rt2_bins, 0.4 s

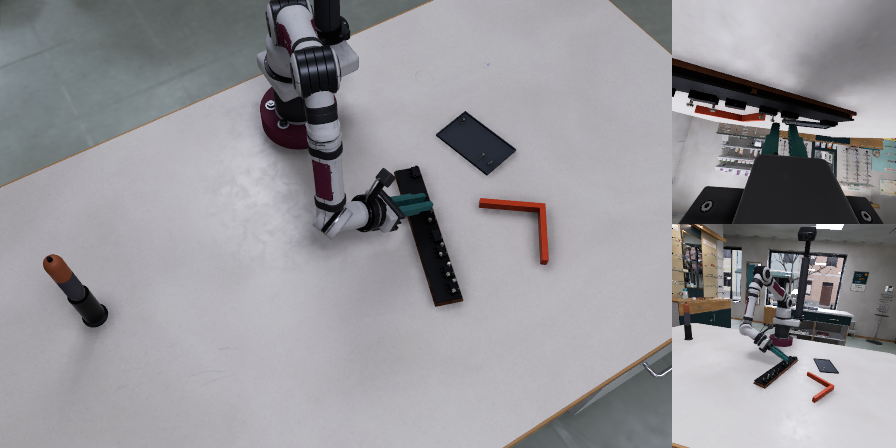R 346 94 46, -2 87 -50, -100 -5 -4, 12. Camera 888 -409 1184, -44 25 -86, 50 86 -1

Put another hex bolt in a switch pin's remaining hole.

0 123 145 136 121 105 187 216
